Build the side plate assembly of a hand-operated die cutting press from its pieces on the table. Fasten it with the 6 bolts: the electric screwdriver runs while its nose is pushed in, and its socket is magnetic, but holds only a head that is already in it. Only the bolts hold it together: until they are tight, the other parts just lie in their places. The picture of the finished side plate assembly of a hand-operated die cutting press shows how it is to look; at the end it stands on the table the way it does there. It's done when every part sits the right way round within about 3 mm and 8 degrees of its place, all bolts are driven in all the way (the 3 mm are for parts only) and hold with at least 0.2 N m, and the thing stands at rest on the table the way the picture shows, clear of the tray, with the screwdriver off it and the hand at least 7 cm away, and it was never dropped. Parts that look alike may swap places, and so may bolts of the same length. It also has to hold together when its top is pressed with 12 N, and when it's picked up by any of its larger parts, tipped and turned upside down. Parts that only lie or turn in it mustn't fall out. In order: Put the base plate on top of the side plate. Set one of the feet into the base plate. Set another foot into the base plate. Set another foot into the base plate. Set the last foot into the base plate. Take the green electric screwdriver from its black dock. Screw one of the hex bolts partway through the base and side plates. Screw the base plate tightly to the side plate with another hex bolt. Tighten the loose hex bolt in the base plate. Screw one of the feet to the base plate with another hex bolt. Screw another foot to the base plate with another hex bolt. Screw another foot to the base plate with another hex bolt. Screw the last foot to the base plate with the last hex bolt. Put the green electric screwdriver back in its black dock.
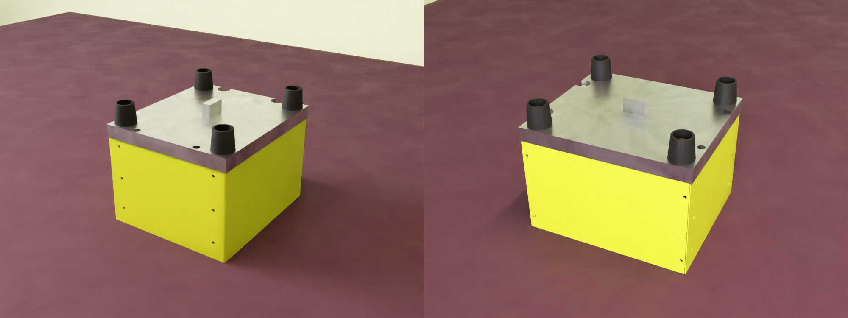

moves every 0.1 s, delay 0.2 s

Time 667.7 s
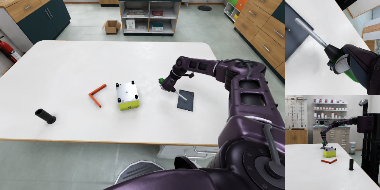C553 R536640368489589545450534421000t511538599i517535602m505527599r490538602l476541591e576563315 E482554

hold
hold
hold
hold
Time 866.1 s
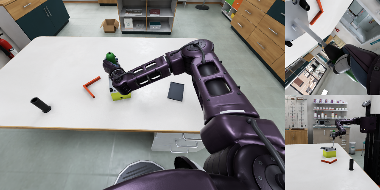C553 R462588370515509599402511514000t513535601i518538604m504531602r490538602l476541591e538554327 E482554

R460499489499490500500
R464500490499491500500
R471499492500493500500e481500497
R476499493500494500500
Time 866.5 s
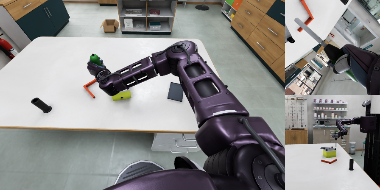C553 R445589366502509600401512501000t513535601i518538604m504531602r490538602l476541591e527556327 E482554

R482500494500496500500
R487501495499497500500
R492499497
hold
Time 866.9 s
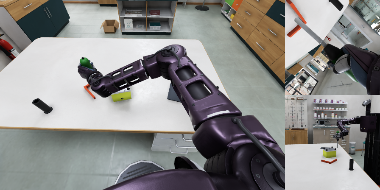C553 R436591364495508600401512494000t513535601i518538604m504531602r490538602l476541591e522558326 E482554

hold
hold
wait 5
B501500502
B505503511
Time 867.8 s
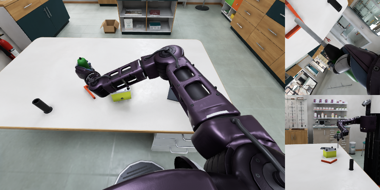C553 R434591364494509599401511493000t513535601i518538604m504531602r490538602l476541591e521558326 E482554

B511507526
B517510541
B523514554
B526517562
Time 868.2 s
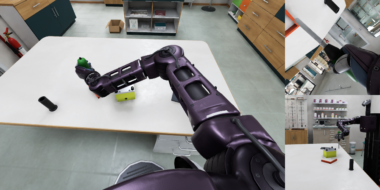C553 R434591364494509599401511493000t513535601i518538604m504531602r490538602l476541591e520558326 E482554

B528518568
B529518570
B528518567
R500499498 B525516560
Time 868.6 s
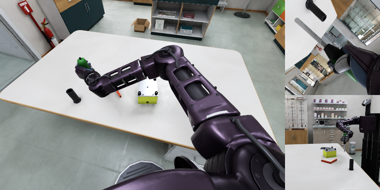C553 R434591364494509599401512493000t513535601i518538604m504531602r490538602l476541591e521558326 E482554

B520513549
B514509534
B508505519
hold
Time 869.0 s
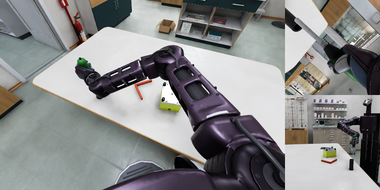C553 R435592363494509599401512493000t513535601i518538604m504531602r490538602l476541591e522558325 E482554

hold
hold
hold
hold
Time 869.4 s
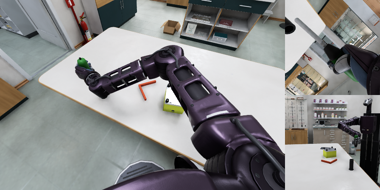C553 R434591364494509599401511493000t513535601i518538604m504531602r490538602l476541591e521558326 E482554

hold
hold
hold
hold
hold
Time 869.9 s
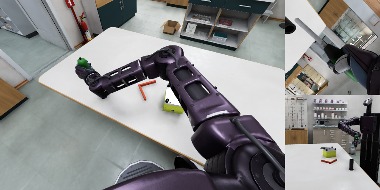C553 R434592364494509599401511493000t513535601i518538604m504531602r490538602l476541591e521558326 E482554

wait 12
R500499499
R499499502
R499500506
R498501511
R498503516
R498503519
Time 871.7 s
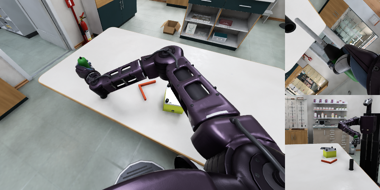C553 R434592367494509599401512493000t513535601i518538604m504531602r490538602l476541591e521558326 E482554

R499504519500499501500
R499503516
R499504511
R499506505499500500500
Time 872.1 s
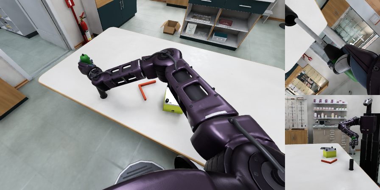C553 R434594375493509599401511493000t513535601i518538604m504531602r490538602l476541591e520561325 E482554

R499510500
R500514499e497508498
R500519498
R500523498
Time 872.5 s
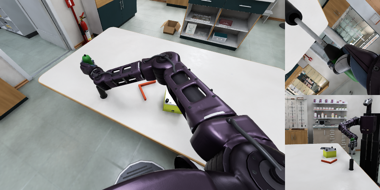C553 R433598376493509599401511493000t513535601i518537604m504531602r490538602l476541591e519563324 E482554

R501526498
R500528498
R499528498e493518492
R499525499
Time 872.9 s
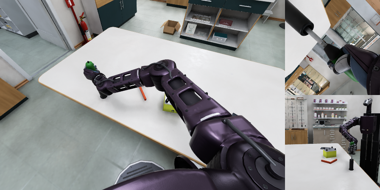C553 R434609376493509599401511493000t512535601i518537604m504531602r490538602l476541591e518571322 E482554

R500520499
R500514499
R500508499
R499504499
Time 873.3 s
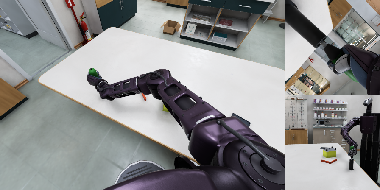C553 R434618376493509599401511493000t512535601i518537604m504531602r490538602l476541591e516577319 E482554

hold
hold
hold
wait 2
R500500499
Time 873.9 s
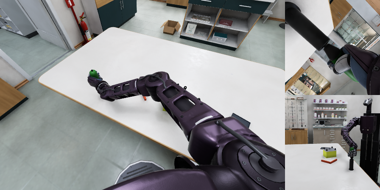C553 R433619376493509599401511492000t512535601i518537604m504531602r490538602l476541591e515578319 E482554

R500502499
R500504498
R500504498
R500503498
R499503499
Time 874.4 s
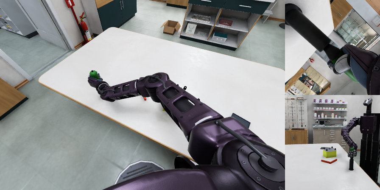C553 R433621376493509599401511492000t512535601i518537604m504531602r490538602l476541591e515579318 E482554

R499503498
R500503498
R501503498
R500504498
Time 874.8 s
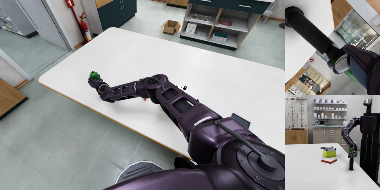C553 R433622376493509599401511493000t512535601i518537604m504531602r490538602l476541591e514580317 E482554

R500498498i496471478
hold
hold
Ri496470477l500497499
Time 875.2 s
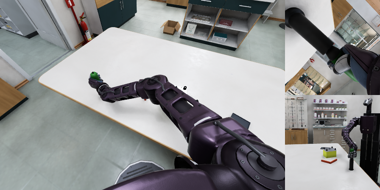C553 R433623376494509599401511493000t513535601i518538604m504531601r490538602l476541591e514580317 E482554

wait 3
R500499498500500500500t504519491i497479487m501496497l499499500
Rt501505498i499495497m500499499l500499500
Rt500499500i500501500m500502500r500502500l500501500
Rt500497500i500502499m500503500r500504500l500502499
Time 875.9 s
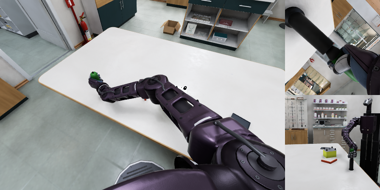C553 R433622376494509599401510493000t513535601i518539604m504531601r490538602l476540591e514581317 E482554

Ri500501499r500503500l500503500
Rl499502500
Rt499489503i500510501m500516503r500515501l499513501
Rt498484504i500511501l502512501
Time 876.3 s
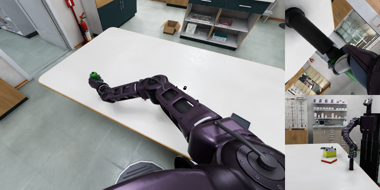C553 R433623376493509599401511493000t514534600i518543604m504533601r490541602l476543590e514581317 E482554

R500500499t498482504i500510501m500517504r500510500l502512501
Rt499494501m499510502r500503499l501505500
R500500499t500495500i500509500m499513501r500507499l500508500
Rt500496500i500511500m499513500r500510500l500510500
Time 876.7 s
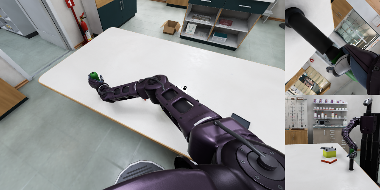C553 R433623376493509599401511493022t512517604i518554605m504550605r490555603l477557592e514581318 E482554

Rt500496500r500509500
hold
hold
hold
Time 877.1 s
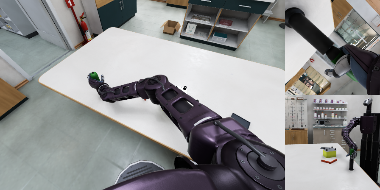C553 R433623376494509599401511493038t512514604i518564605m503564605r490565602l477566592e514581318 E482554

Rt501492500i500508500m500508500r500508500l500507500
Rt501490500i500510500m500510500r500510500l500509500
Rt500492500
hold
Rl500501500
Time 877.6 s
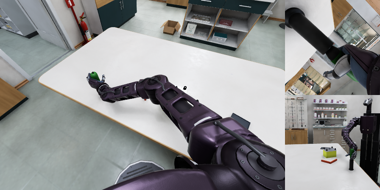C553 R433623376494509599401511493056t513505604i518574605m503574605r490574602l477576591e514581318 E482554

hold
Rt500494500i500506500m500507500r500506500l500506498
hold
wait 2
Rt500497500i500503500m500502500r500503500l499503499
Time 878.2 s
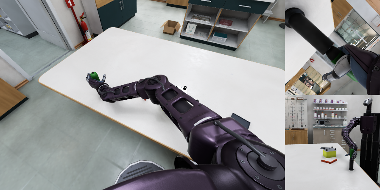C553 R433623376494509599401511493070t512498604i518580605m503581605r490581602l477580590e514581318 E482554

R500499496
R500499493
R501499487
R501498480
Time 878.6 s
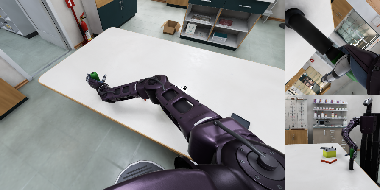C553 R434623375494509599401511493075t512495604i518583605m503583605r490584602l476583588e515581318 E482554

R501496472
R501496467
R501496464e506500502
R502496465
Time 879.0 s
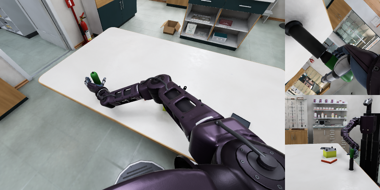C553 R434622365493509599401511492076t512495604i518583605m503583605r490584602l476583588e518581318 E482554

R502497468
R501498474
R500499481
R499499488
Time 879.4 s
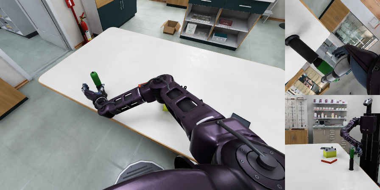C553 R435620353493509599401511492076t512495604i518583605m503583605r490584602l476583588e519582319 E482554

hold
hold
R500500499
hold
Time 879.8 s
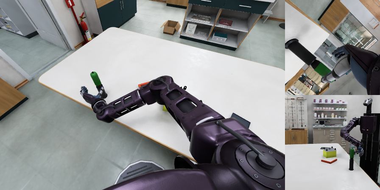C553 R435620350494509599401511493076t512495604i518583605m503583605r490584602l476583588e519582318 E482554

hold
hold
hold
hold
